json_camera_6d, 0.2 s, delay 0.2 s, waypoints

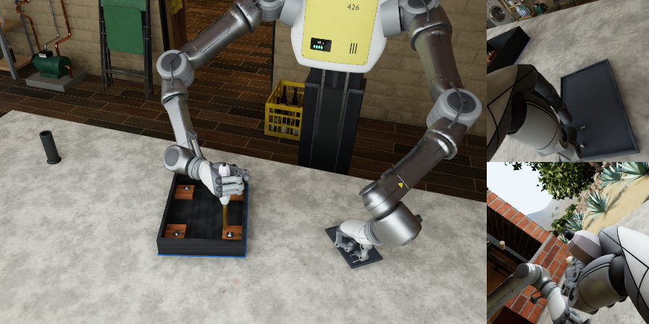R 24 37 1050, 100 -2 -3, -1 56 -83, 0, tips 23 66 114, 22 45 69, 6 44 69, -10 40 64. L 293 240 1100, 4 79 61, 60 47 -65, 0, tips 18 -39 122, 19 -62 124, 6 -47 80, -11 -44 72. Base. Camera 863, 0 -81 -59
{"right": {"position": [0.024, 0.037, 1.050], "rotation": [-0.035, -0.827, -0.562, -0.013, 0.562, -0.827], "gripper": 0.000, "thumb": [0.023, 0.066, 0.114], "index": [0.022, 0.045, 0.069], "middle": [0.006, 0.044, 0.069], "ring": [-0.010, 0.040, 0.064]}, "left": {"position": [0.293, 0.240, 1.100], "rotation": [0.802, -0.392, 0.452, 0.597, 0.475, -0.647], "gripper": 0.000, "thumb": [0.018, -0.039, 0.122], "index": [0.019, -0.062, 0.124], "middle": [0.006, -0.047, 0.080], "ring": [-0.011, -0.044, 0.072]}, "base": [0.000, 0.000, 0.000]}

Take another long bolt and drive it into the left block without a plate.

{"right": {"position": [0.024, 0.039, 1.052], "rotation": [-0.044, -0.827, -0.561, -0.013, 0.562, -0.827], "gripper": 0.000, "thumb": [0.024, 0.069, 0.111], "index": [0.022, 0.051, 0.063], "middle": [0.007, 0.047, 0.066], "ring": [-0.011, 0.047, 0.058]}, "left": {"position": [0.296, 0.248, 1.108], "rotation": [0.802, -0.392, 0.452, 0.597, 0.476, -0.646], "gripper": 0.000, "thumb": [0.018, -0.040, 0.122], "index": [0.019, -0.062, 0.124], "middle": [0.006, -0.047, 0.081], "ring": [-0.011, -0.044, 0.072]}, "base": [0.000, 0.001, 0.000]}
